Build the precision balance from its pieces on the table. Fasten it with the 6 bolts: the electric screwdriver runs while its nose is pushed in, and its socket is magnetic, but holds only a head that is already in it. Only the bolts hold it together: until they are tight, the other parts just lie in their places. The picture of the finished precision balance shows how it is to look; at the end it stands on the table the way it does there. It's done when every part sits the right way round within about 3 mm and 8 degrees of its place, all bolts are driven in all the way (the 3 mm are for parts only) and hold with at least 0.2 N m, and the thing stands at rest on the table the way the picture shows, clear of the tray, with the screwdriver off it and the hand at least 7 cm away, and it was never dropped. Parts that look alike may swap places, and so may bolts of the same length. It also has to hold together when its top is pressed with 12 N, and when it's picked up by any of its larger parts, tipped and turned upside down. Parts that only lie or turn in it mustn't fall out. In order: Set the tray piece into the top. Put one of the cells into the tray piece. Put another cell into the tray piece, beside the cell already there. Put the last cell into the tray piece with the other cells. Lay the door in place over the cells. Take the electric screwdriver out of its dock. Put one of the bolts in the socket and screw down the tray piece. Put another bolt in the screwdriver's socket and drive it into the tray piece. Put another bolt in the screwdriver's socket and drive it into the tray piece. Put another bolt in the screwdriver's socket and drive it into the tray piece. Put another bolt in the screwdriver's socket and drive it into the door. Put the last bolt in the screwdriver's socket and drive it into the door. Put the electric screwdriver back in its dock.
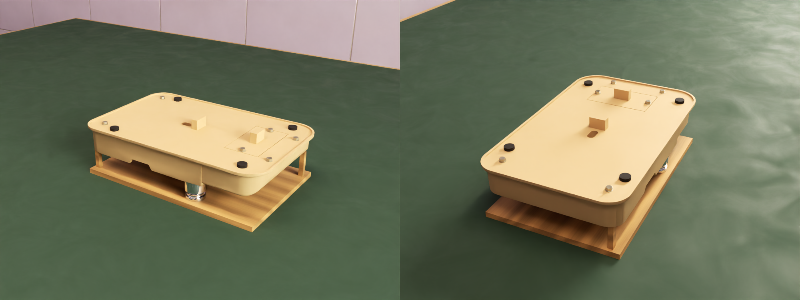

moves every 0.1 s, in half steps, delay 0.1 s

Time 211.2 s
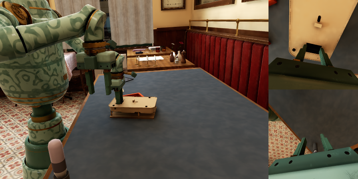C518 R470553407500600499595500470048e408510372 L474600506501600500481500402044e434551566

hold
hold
hold
hold
hold
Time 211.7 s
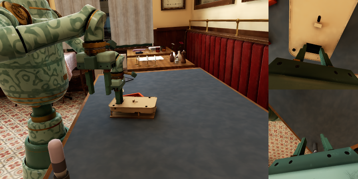C518 R470553407500600499595500470048e408510372 L474600506500600501481501402044e434551565

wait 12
L498500502
hold
L498500502
hold
hold
hold
hold
hold
hold
hold
hold
Le514488511
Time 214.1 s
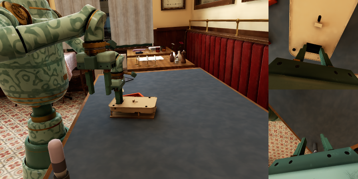C518 R470553407500600499595500470048e408510372 L474600506500600500481501402044e434551566

hold
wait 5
L498500500
hold
hold
hold
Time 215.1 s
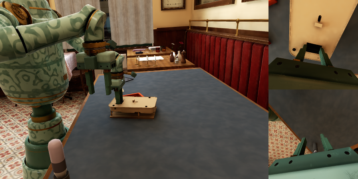C518 R470553407500600499595500470048e408510372 L474600506501600501481501402044e435549567

L498500502500500500514
L498500502500500500505
hold
hold
L500496500
L500490500
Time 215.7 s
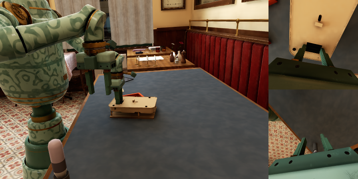C518 R470553407500600499595500470048e408510372 L474600507500600501481501402049e435550567

L500482500
L500474498
L500472498
L500474500
L500482502
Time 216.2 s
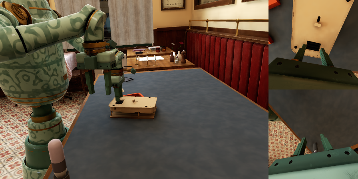C518 R470553407500600499595500470048e408510372 L474595506501600500481501402049e437548568

L500492500
hold
hold
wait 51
L500498502
L497492512500488500500
